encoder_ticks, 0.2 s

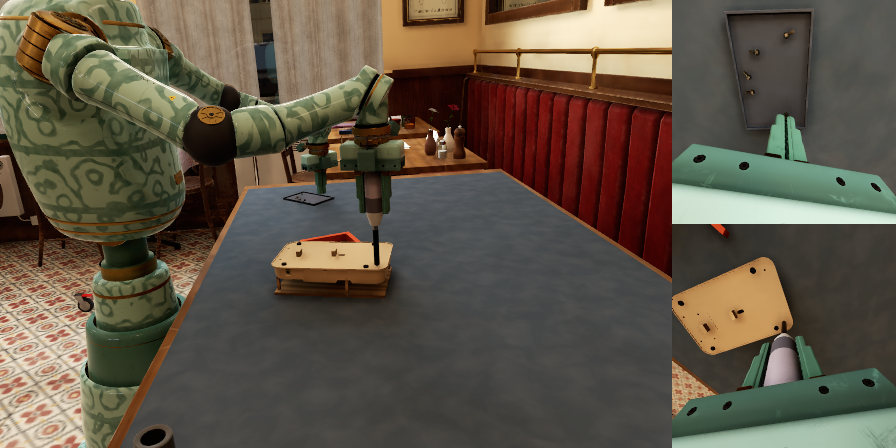R joints 62 25 -49 71 98 -126 6, 566 -226 183, 0 0 -100, 94 -34 0, 33. L joints 43 53 -50 62 92 -86 -32, 465 495 36, 0 0 -100, 86 51 0, 2. Torso joints 374. Base. Camera 474 -1170 465, 2 95 -31, 100 -4 -6
2759,2335,1490,2856,3159,615,2115,33,2536,2650,1483,2754,3089,1065,1681,2,374,0,0,2048

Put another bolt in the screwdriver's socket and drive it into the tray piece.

2754,2333,1491,2851,3152,623,2105,23,2538,2649,1483,2753,3089,1064,1681,0,374,0,0,2048
